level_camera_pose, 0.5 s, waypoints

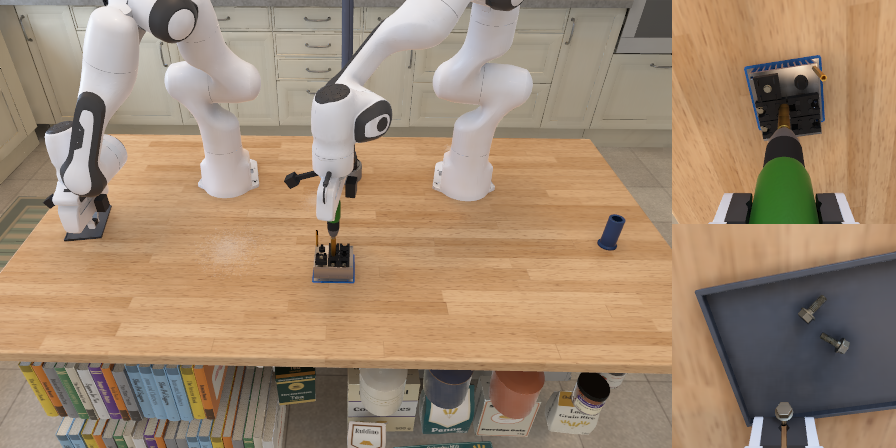R -657 858 1134, 0 100 -1, 3 1 100, 3. L -8 704 980, 0 100 1, 18 -1 98, 35. Camera 894, 0 61 79, 100 0 0
R336715533500600499503501600003 L498676495500600501518499598035

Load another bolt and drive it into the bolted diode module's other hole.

R336715533500600500504500600000 L498677495500600500518500598000
